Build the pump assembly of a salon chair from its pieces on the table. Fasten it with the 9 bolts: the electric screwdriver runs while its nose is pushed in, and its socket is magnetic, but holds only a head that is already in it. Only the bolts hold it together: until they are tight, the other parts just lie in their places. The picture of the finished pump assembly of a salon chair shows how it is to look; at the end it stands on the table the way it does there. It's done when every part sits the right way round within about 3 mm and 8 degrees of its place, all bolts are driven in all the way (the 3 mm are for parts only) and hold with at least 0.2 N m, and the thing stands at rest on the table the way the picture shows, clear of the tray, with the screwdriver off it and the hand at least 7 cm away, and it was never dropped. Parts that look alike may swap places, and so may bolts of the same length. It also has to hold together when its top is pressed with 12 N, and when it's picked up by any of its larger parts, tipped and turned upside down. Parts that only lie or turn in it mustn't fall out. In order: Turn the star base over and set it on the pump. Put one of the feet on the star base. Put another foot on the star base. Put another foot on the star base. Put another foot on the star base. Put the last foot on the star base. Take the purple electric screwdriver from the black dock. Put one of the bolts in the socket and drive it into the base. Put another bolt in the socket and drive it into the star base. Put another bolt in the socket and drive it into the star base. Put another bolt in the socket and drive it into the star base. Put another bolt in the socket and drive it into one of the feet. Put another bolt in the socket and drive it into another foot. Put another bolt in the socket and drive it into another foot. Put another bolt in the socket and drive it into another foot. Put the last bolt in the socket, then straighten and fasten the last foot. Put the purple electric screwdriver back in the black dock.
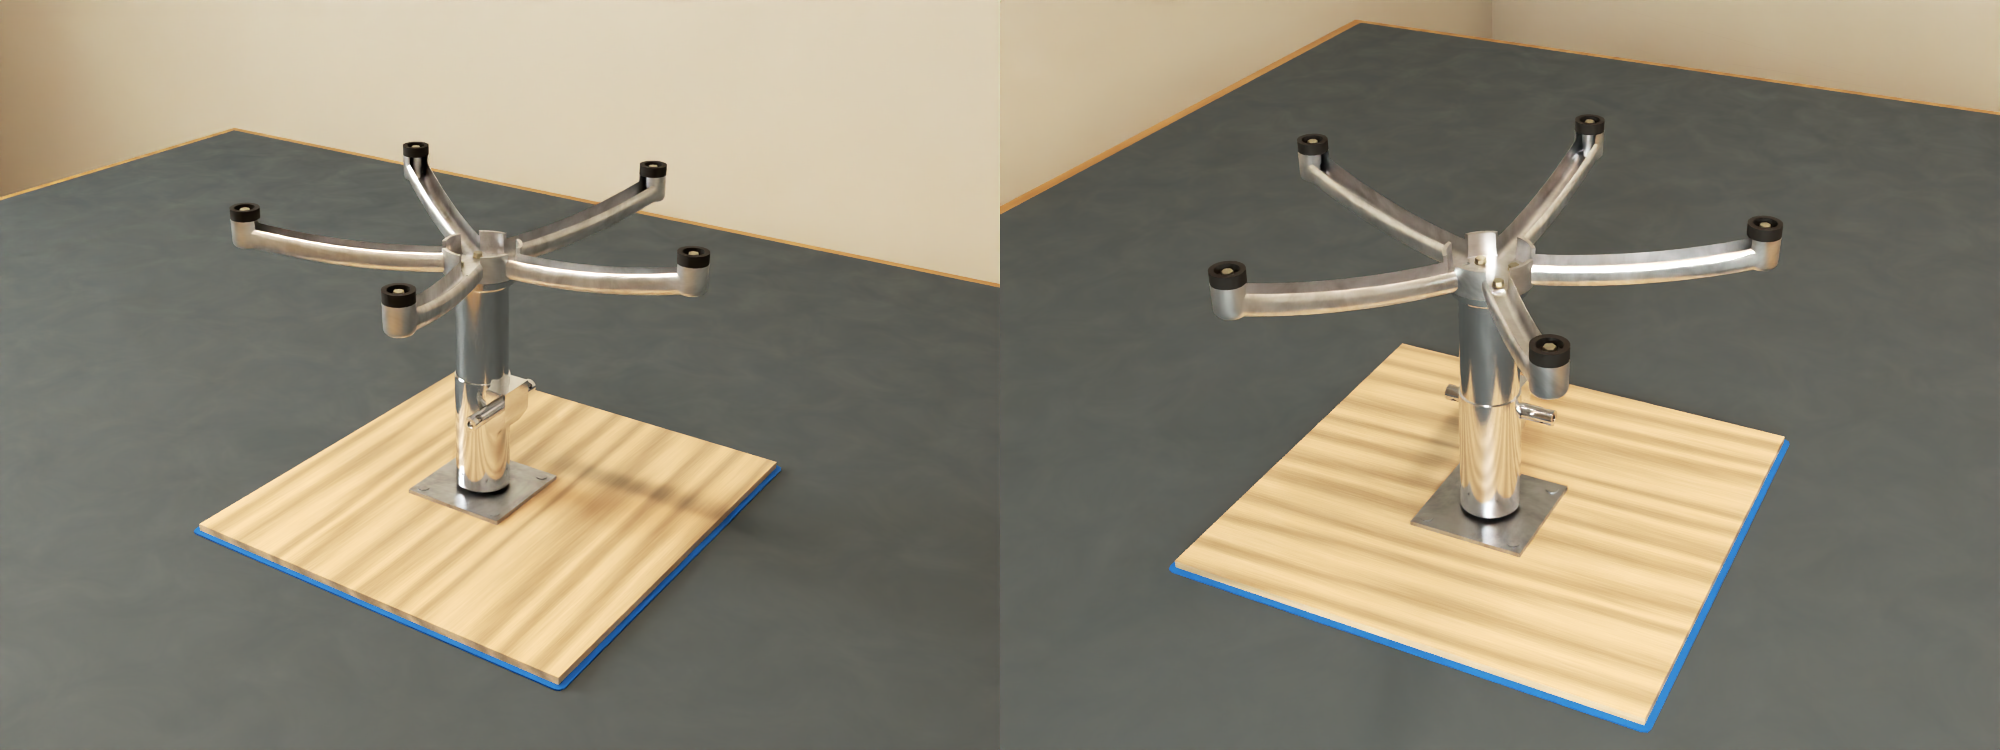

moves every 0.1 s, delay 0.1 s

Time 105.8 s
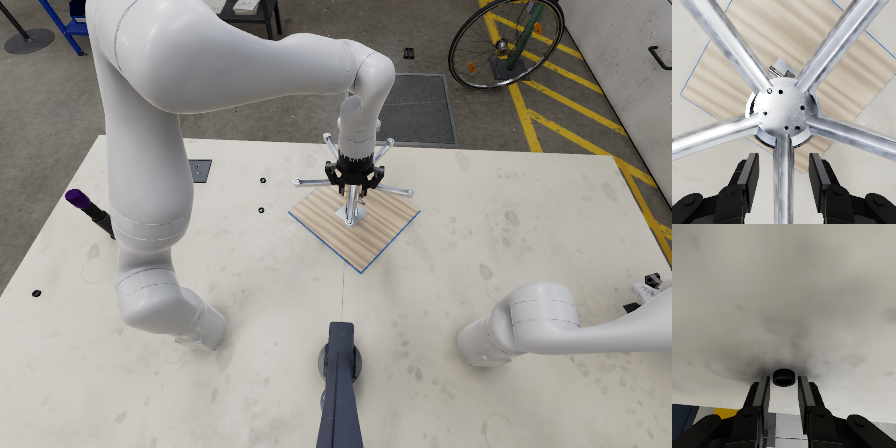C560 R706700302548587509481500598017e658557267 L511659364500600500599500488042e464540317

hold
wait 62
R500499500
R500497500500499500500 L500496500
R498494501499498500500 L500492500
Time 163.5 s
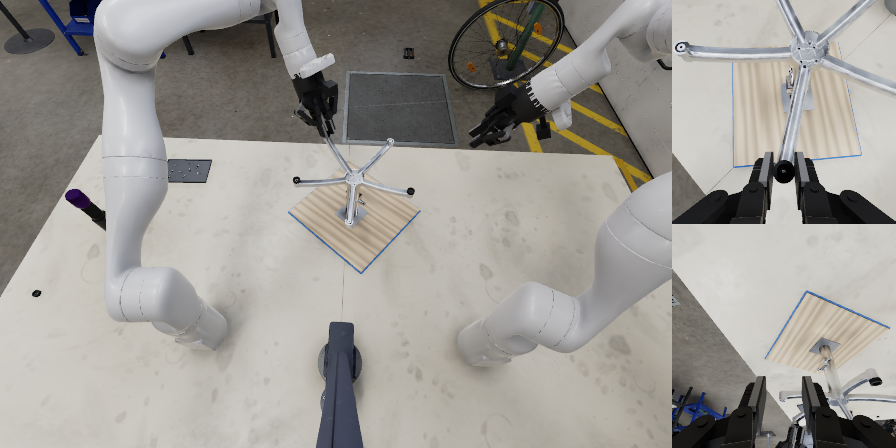C560 R584636387454587516468500405030e601531306 L497649409533587462425500434017e418572379

hold
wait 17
L500500500500500500515
L500500500500500500513
hold
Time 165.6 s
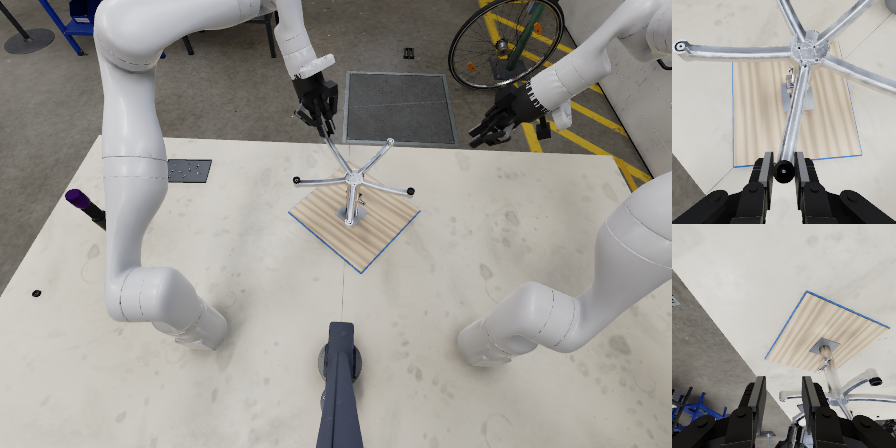C560 R584636387454587516468500405030e601531306 L497649409533587462425499434018e418572379

hold
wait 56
L500499500
L499497500
L498493500
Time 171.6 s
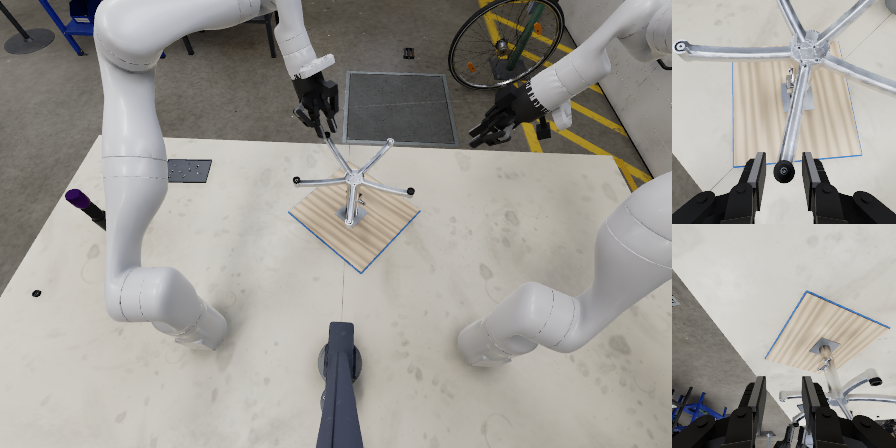C560 R584636387454587516468500405030e601531306 L497649409533587462425499434031e418572379

L491489501500497501500
L483487501501494501500
L470487501501491501500
L462488499501488501500
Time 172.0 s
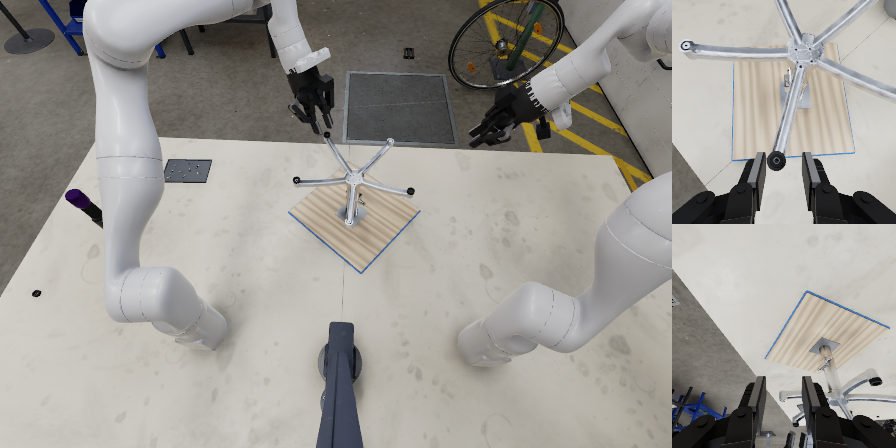C560 R584636387454587516468500405030e601531306 L493645409534587464428499430031e415569376

L453492499501486502500
L449496499501486502500
L446500500501486501500
L446502501501487501500
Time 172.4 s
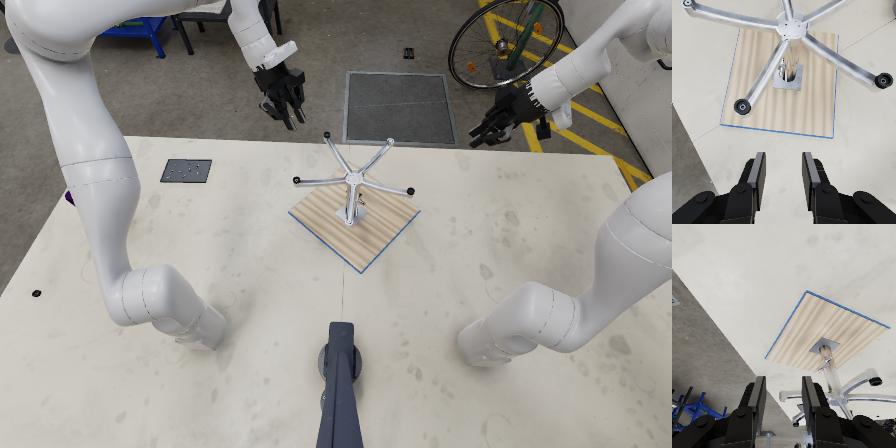C560 R584636387454587516468500405030e601531306 L474642409537589473443499418031e400559365

L447505501500487501500
L448507500500488500500
L447509500500488500500
L447510500500488500500
